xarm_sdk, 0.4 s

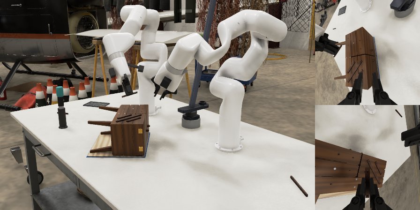R 381 -2 257, 0 57 -82, 34 77 53, 8. L 331 181 271, 1 -62 -79, -62 62 -49, 20. Camera 1191 1366 635, -56 -78 -27, -81 58 -2
right.set_servo_cartesian([380.8, -2.0, 257.4, 147.2, -10.9, 163.3])
right.set_gripper_position(79)
left.set_servo_cartesian([331.1, 180.8, 271.0, -148.0, -21.7, -148.0])
left.set_gripper_position(191)

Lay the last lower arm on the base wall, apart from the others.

right.set_servo_cartesian([350.9, -15.8, 244.6, 165.3, -14.3, 136.2])
right.set_gripper_position(4)
left.set_servo_cartesian([300.8, 264.4, 250.0, -166.2, -29.2, -116.3])
